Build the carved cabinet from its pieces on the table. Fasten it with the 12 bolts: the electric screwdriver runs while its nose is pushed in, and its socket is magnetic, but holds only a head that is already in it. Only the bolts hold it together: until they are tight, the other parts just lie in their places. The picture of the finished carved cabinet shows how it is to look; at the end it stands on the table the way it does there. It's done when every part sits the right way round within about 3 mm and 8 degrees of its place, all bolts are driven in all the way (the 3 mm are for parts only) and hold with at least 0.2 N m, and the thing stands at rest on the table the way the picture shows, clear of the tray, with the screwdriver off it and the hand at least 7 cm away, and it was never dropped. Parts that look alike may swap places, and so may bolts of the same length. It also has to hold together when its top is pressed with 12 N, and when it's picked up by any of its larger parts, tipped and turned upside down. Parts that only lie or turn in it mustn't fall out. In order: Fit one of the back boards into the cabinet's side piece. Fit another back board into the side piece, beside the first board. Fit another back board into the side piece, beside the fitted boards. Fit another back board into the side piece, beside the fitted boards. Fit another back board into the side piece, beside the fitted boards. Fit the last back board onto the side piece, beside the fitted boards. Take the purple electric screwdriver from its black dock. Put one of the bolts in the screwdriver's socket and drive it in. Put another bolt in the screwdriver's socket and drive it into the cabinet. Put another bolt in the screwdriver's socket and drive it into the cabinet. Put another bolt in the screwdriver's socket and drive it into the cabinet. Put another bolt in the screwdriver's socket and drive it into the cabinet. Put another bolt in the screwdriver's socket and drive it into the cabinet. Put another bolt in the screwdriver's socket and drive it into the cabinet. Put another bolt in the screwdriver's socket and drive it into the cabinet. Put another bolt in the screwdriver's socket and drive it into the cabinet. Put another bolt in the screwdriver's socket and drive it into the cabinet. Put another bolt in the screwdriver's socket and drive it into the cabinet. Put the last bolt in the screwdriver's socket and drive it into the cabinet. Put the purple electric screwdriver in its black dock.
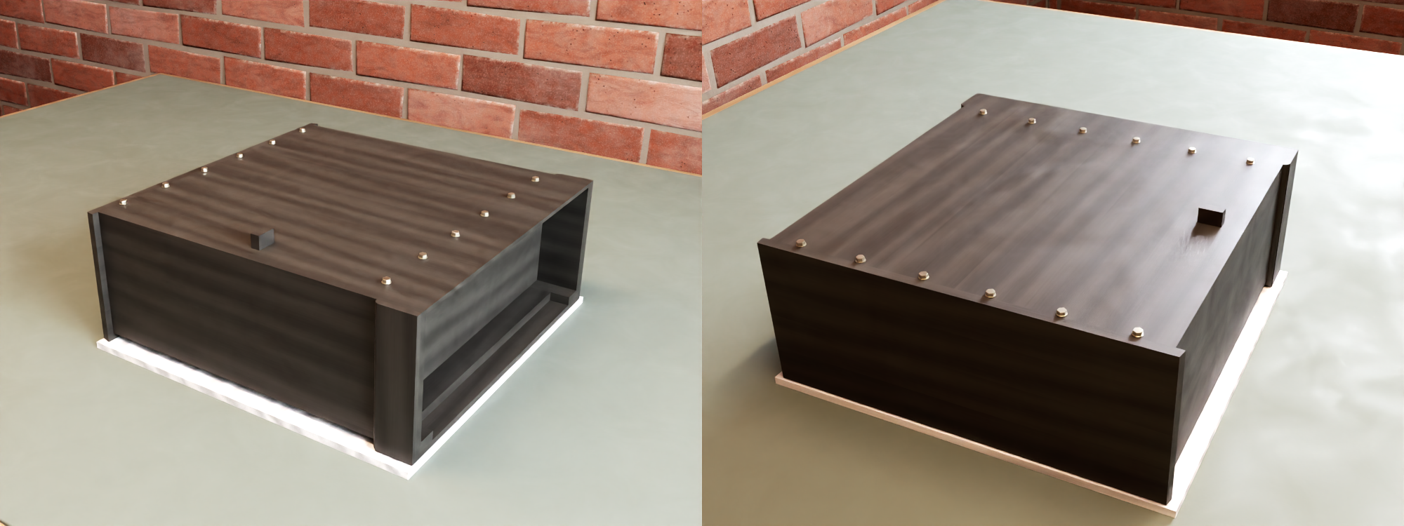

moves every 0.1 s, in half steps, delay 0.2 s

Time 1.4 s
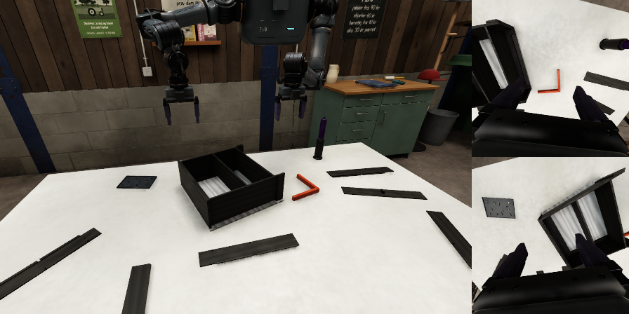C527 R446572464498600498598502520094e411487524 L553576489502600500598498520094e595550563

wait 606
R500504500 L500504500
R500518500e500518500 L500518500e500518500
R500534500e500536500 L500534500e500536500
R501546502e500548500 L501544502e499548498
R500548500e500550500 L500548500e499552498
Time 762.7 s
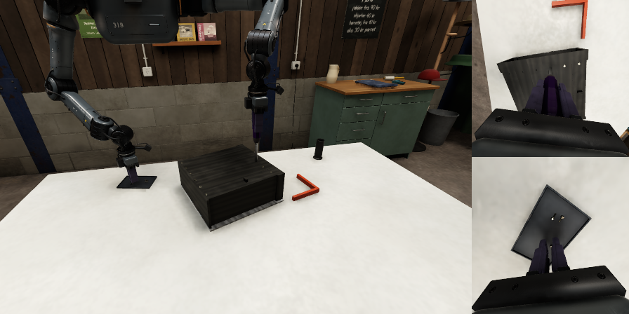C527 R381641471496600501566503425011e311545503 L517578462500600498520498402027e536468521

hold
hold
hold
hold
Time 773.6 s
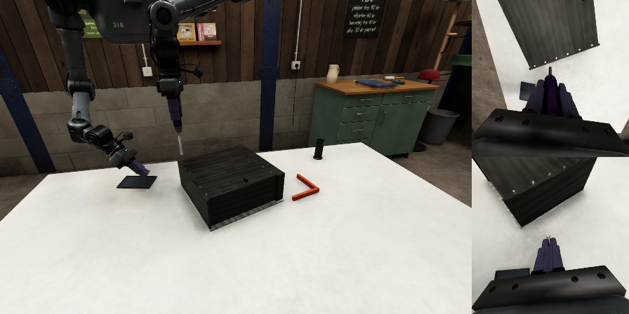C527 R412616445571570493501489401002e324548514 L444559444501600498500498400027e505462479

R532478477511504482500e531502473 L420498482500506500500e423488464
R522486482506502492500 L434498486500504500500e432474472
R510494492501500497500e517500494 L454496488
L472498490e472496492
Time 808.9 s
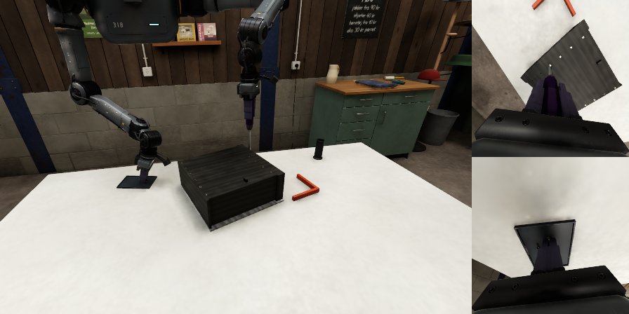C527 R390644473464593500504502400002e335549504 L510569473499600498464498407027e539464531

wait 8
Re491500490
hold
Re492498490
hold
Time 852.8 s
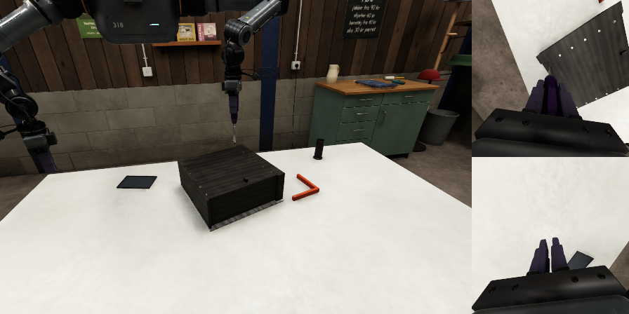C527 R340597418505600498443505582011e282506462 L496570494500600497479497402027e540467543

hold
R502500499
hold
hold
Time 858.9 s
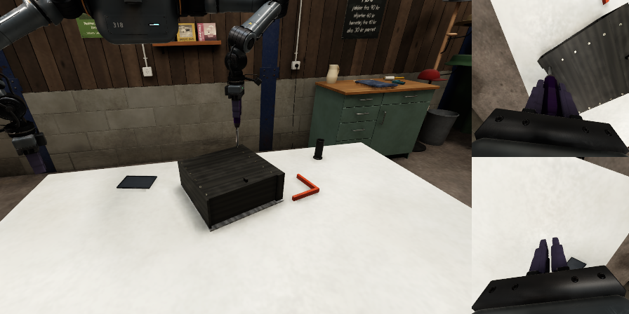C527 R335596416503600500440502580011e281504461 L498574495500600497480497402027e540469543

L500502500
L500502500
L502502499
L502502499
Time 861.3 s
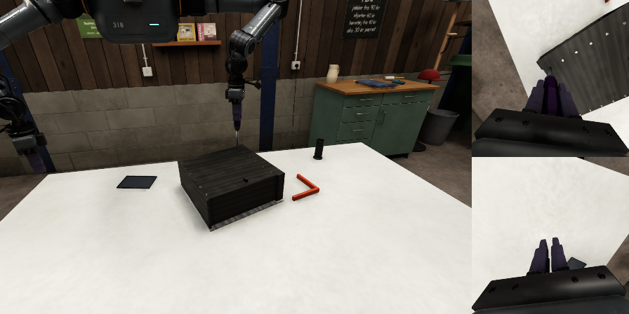C527 R335596416503600500440502580011e281504461 L498578494499600498480498402027e540470542

hold
hold
hold
hold
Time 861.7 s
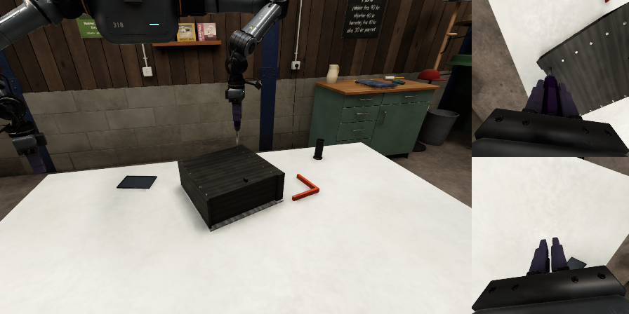C527 R335596416503600500440502580011e281504461 L498578494499600498480498402027e540470542

hold
hold
hold
hold
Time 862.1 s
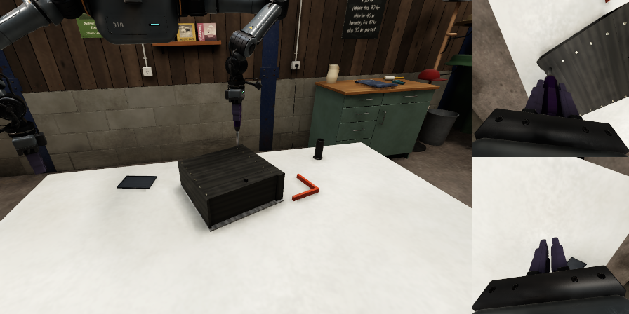C527 R335596416503600500440502580011e281504461 L498578494499600498480498402027e540470542

hold
hold
hold
hold
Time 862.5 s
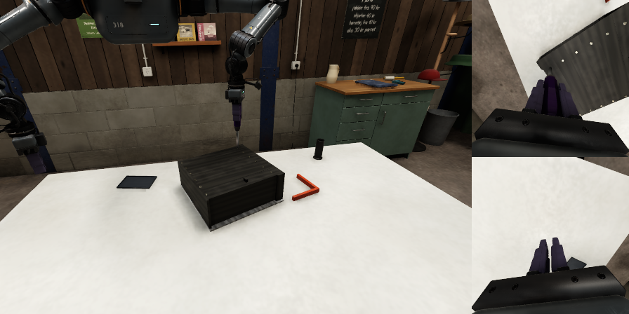C527 R335596416503600500440502580011e281504461 L498578494499600498480498402027e540470542

L500508500
hold
hold
hold
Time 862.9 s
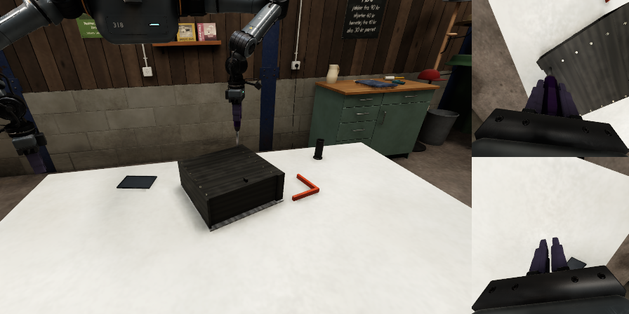C527 R335596416503600500440502580011e281504461 L498578494499600498480498402027e540470542

hold
hold
hold
hold
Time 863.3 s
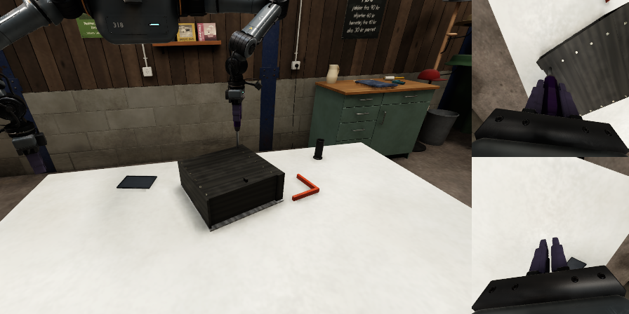C527 R335596416503600500440502580011e281504461 L498578494499600498480498402027e540470542

hold
hold
hold
hold
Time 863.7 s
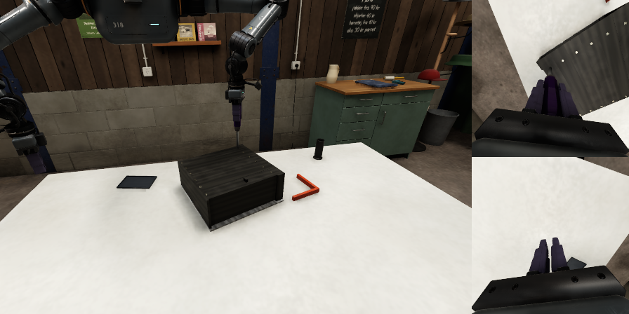C527 R335596416503600500440502580011e281504461 L498578494499600498480498402027e540470542

hold
hold
L500506500
hold
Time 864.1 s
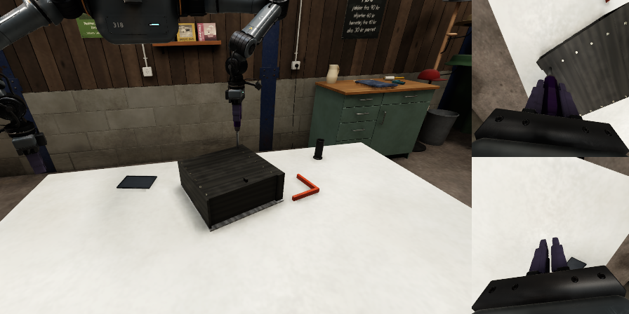C527 R335596416503600500440502580011e281504461 L498578494499600498480498402027e540470542

hold
L500506500
hold
hold
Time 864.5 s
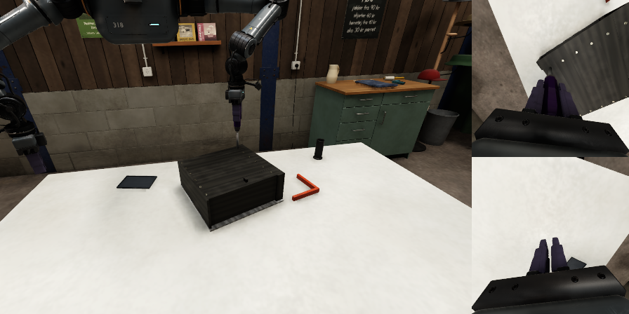C527 R335596416503600500440502580011e281504461 L498578494499600498480498402027e540470541

L500508500
hold
hold
hold
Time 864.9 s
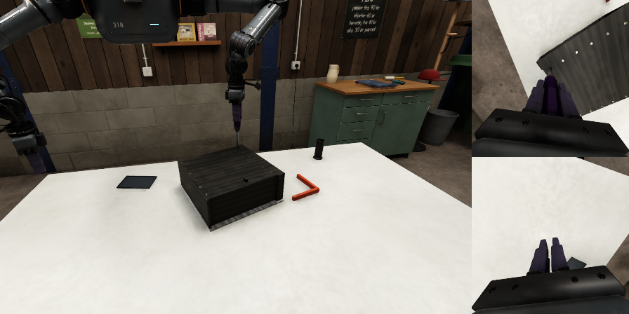C527 R335596416503600500440502580011e281504461 L498579494499600498480498402027e540470541

L500504500
L500502500
L500498500
L500494500
L500490500
L500486500
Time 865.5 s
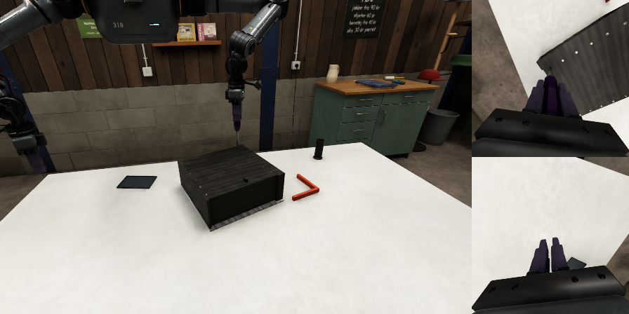C527 R335596416503600500440502580011e281504461 L498578494499600498480498402027e540470542

L500478500
L500478500
L500478500
L500478500
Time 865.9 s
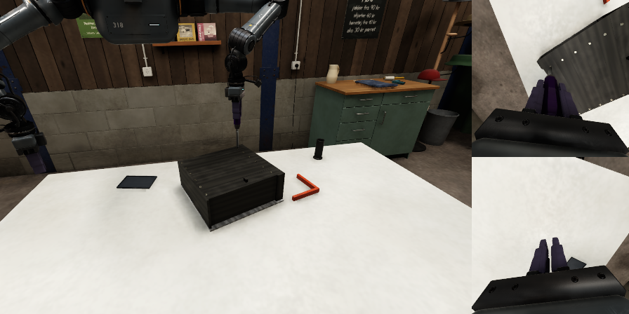C527 R335596416503600500440502580011e281504461 L498575494500600497480497402027e540469543

L500480500
L500484500
L500488500
hold
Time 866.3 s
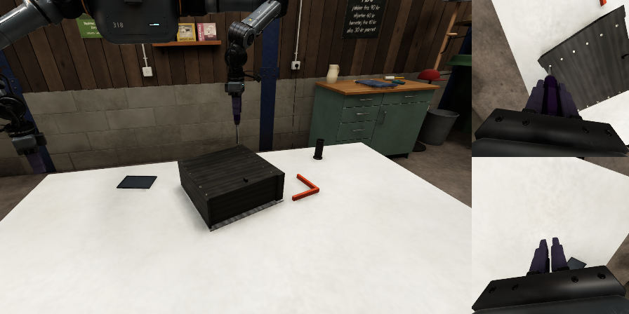C527 R335596416503600499440502580011e281504461 L498571494500600497480497402027e540468545

L502496499
hold
hold
hold
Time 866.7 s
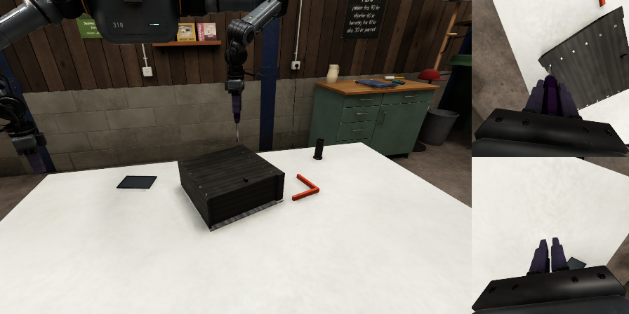C527 R335596416503600500440502580011e281504461 L497569495500600497480497402027e540467546

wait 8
L500498500
hold
B501502503
B504511514
B510525530
B514539545
B517548556
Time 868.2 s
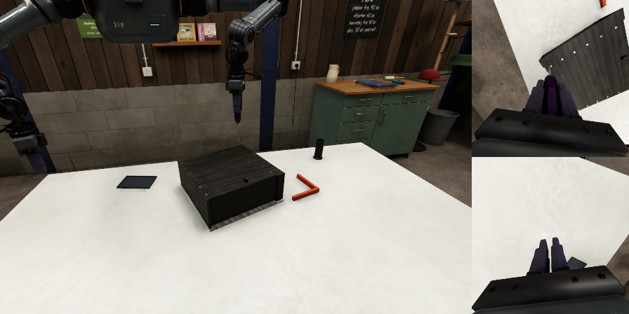C527 R338596415502600500438502579011e284504459 L499569496500600497481497402027e542467548

B518551562
B518550561
B516545554
B512535542
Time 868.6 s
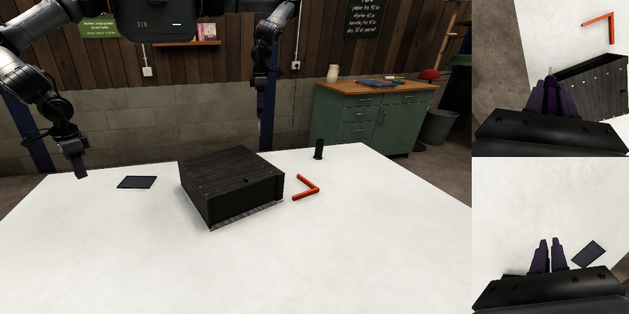C527 R381596408503600500426502568011e320504442 L527569514500600497498497400027e559467572

B508521526
B503507510
hold
hold
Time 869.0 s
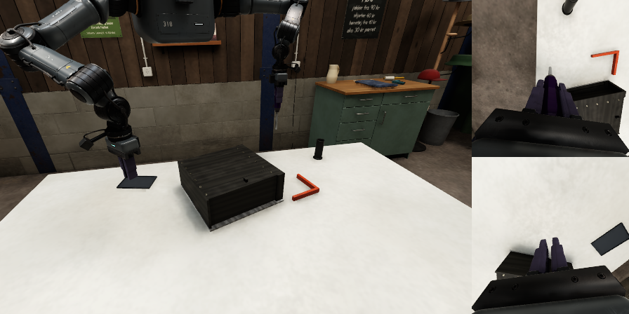C527 R417596408503600501418502557011e351504433 L547569532501600497511497401027e571467594

hold
hold
hold
hold
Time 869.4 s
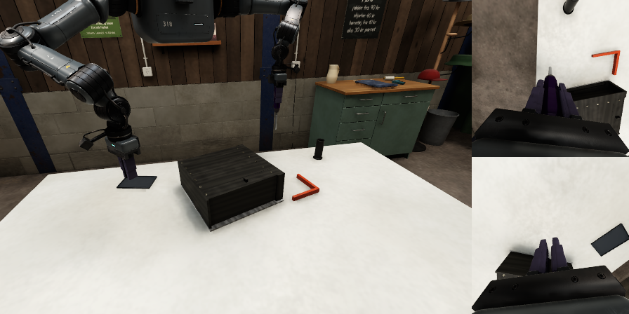C527 R416596407503600500418502557011e350504433 L546569532501600497511497401027e570467594

hold
hold
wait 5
L504498501
L518498498
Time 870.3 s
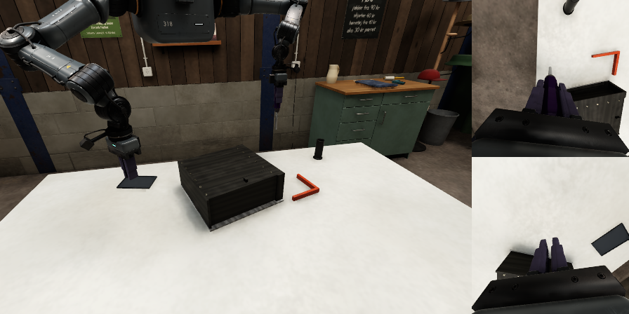C527 R416596407503600500418502557011e351504433 L546569532501600497511497401027e570467594

L537500497
L556500497
L571498498
L585498496
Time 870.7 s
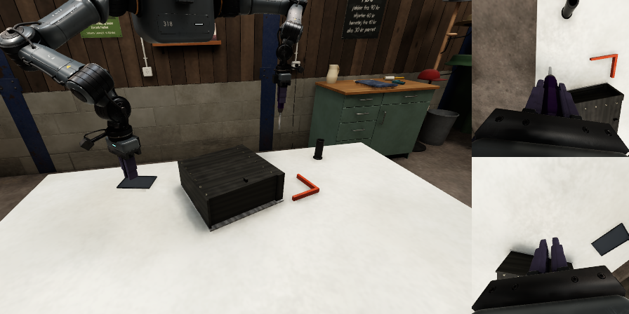C527 R416596407503600500418502557011e351504433 L552569532500600498511498401027e570467595

L595498494
L601496495
L601496495
L601498493
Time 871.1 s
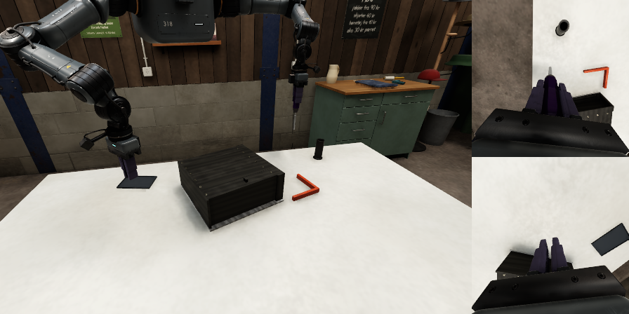C527 R416596407503600500418502557011e351504433 L568569531500600497511497401027e569467597

L601500493e509492470
L596504496
L583512496
L552532500
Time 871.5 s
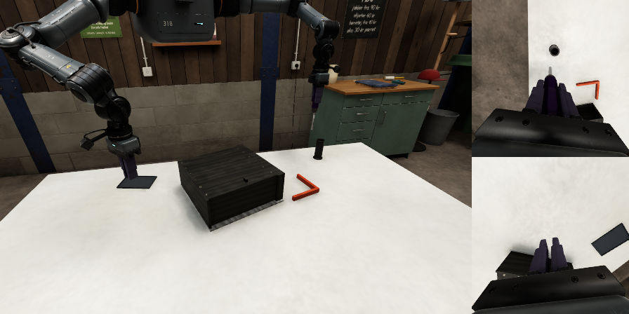C527 R416596407503600500418502557011e351504433 L594569530500600497511497401027e571466592

L525544500
L506538500
L500524500
L500510500
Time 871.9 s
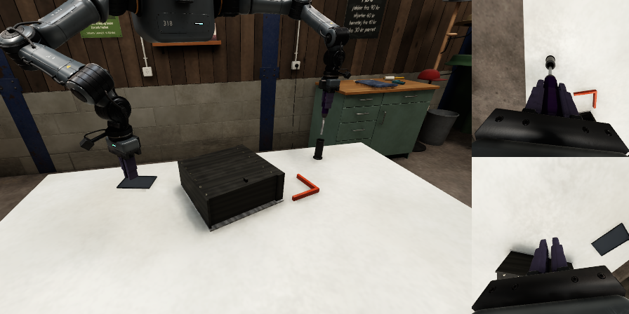C527 R416596407503600500418502557011e351504433 L604577530500600498511498401027e572468585

hold
hold
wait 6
L502508499
L502526499
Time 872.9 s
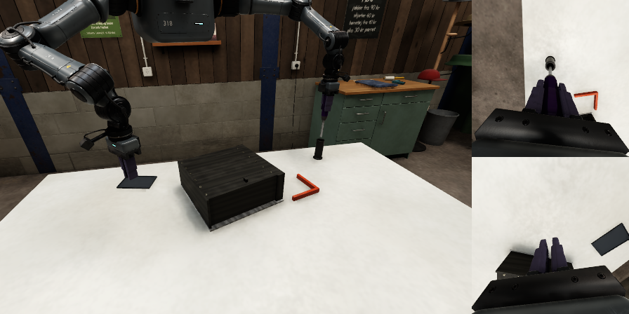C527 R416596407503600500418502557011e351504433 L604579530500600497511497401027e573469584

L500542500
L498554501
L500562500e501524470
L500566500
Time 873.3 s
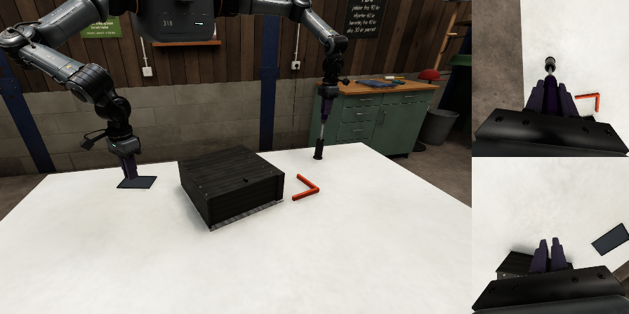C527 R416596407503600500418502557011e351504433 L604585530500600498511497401027e573472582

L499560498
L500548500
L500534500
L502524499
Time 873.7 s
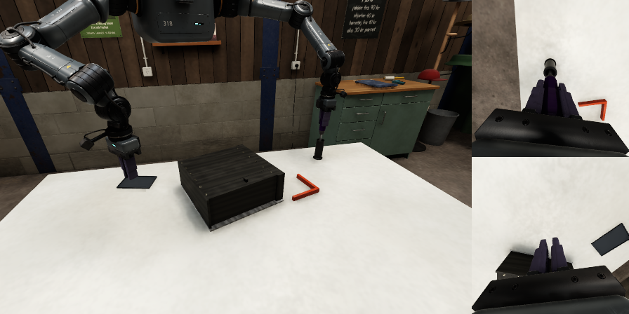C527 R416596407503600500418502557011e351504433 L604599529500600498511498401027e573478575

L502516499
L503510501
L501508502
L500508500
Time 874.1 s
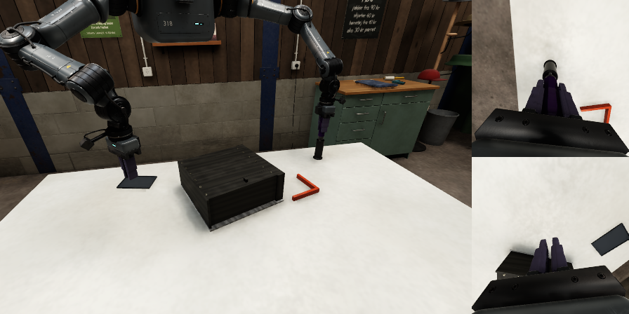C527 R416596407503600500418502557011e351504433 L604606529500600497511497401027e572482572

L500506500
L500504500
L500502500
hold
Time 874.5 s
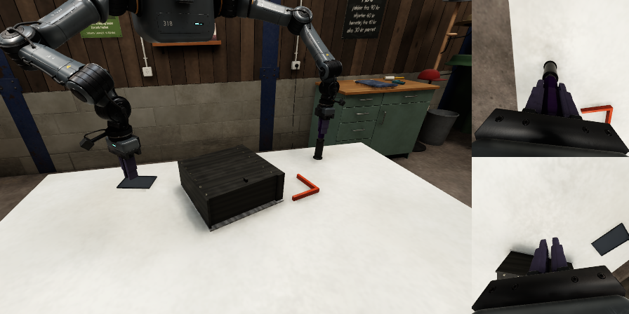C527 R416596407503600500418502557011e351504433 L604608530501600498511497401027e572484571

hold
hold
hold
L500502500500500500529
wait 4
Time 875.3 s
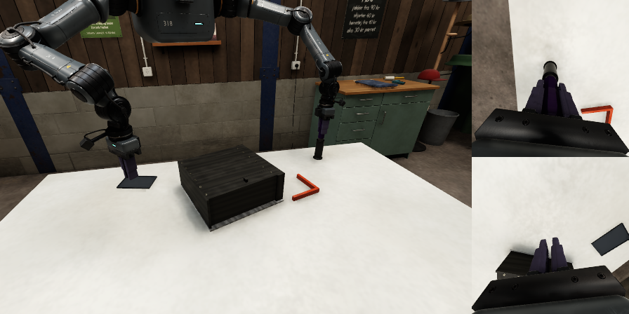C527 R416596407503600500418502557011e351504433 L604608530501600498511497401034e572484570

hold
R500500500500500500540 L500496500500500500538
R500500500500500500540 L500480500
R500500500500500500540 L500462500
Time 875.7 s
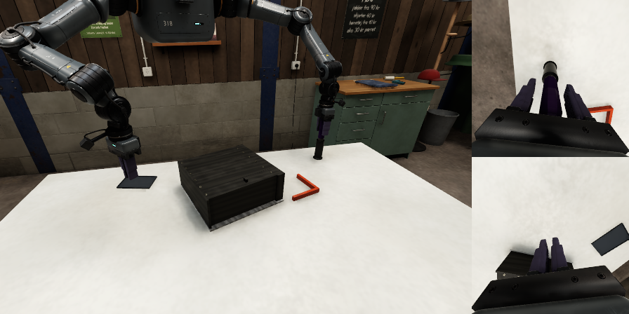C527 R416596407503600500418502557011e351504433 L604608530501600498511497401063e572484570

R500500500500500500540 L500444500
R500500500500500500540 L500432500
R500500500500500500540 L502422499e504454532
R500500500500500500538 L500418500
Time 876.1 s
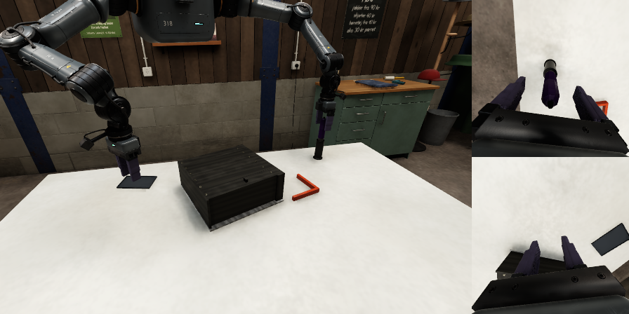C527 R416596407503600500418502557050e351504433 L604598529501600497511497401094e572479575

L500426500
L500440500
R500500500 L500456500
L500470500
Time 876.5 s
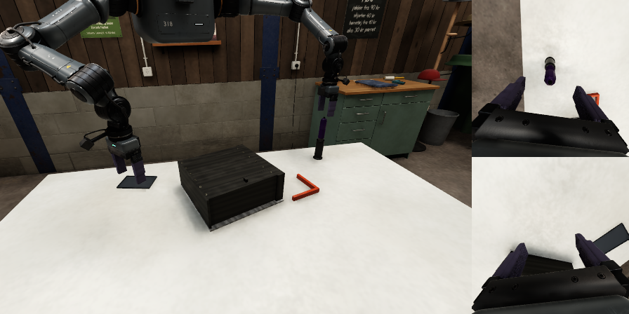C527 R416596407503600500418502557094e351504433 L604581530501600497511497401094e573470582

L498486501
hold
hold
hold
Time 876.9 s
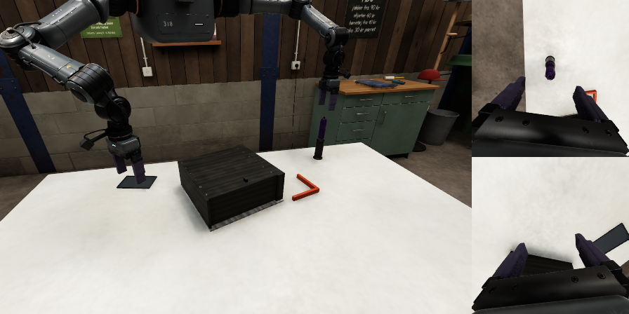C527 R416596407503600500418502557094e351504433 L604576530501600497511497401094e573468585

hold
hold
hold
hold
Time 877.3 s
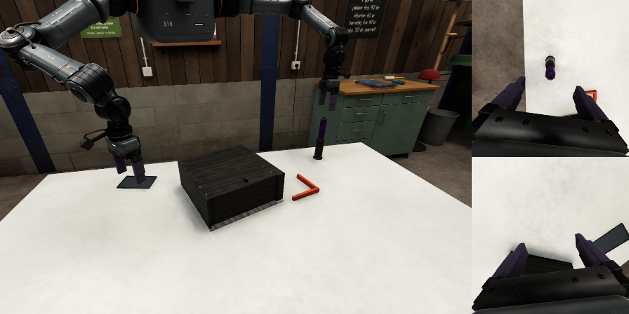C527 R416596407503600500418502557094e351504433 L604576530501600497511497401094e573468585

hold
hold
hold
hold
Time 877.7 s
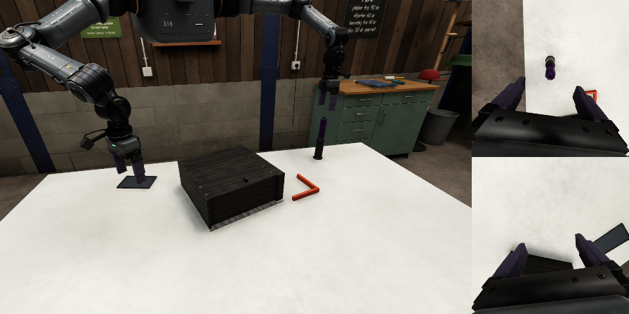C527 R416596407503600500418502557094e351504433 L604576530501600497511497401094e573468585

done
